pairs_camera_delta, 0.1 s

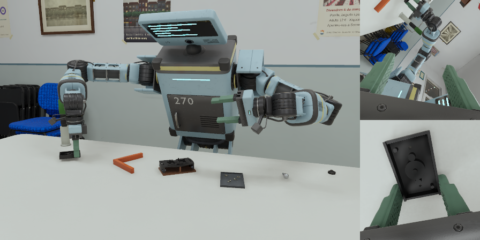R -425 132 1196, -1 98 20, -34 -20 92, 50. L 126 -31 966, -91 6 41, -30 -78 -55, 70. Base. Camera 397, 0 -98 -20

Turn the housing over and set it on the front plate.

R: position x=+4 y=-21 z=-5 rotation rx=+0.0 ry=-0.3 rz=-1.1 grip=-15 | L: position x=-42 y=-1 z=+12 rotation rx=-4.5 ry=-1.2 rz=+3.3 grip=-1 | base forward=+0 left=+0 turn_left=+0.0
